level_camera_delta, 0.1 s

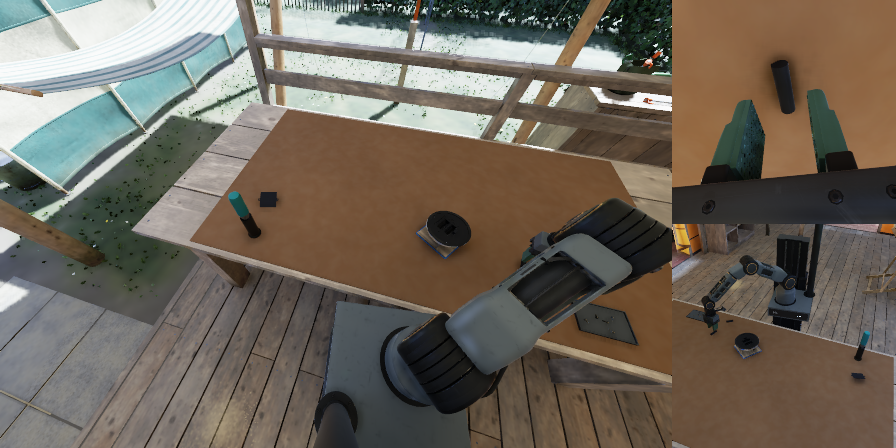R 647 677 318, -1 100 1, -86 -1 50, 36. Base. Head 8 56. Camera 736, 0 83 56, 100 0 0

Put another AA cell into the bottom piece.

R510514517500501500489 B500500500
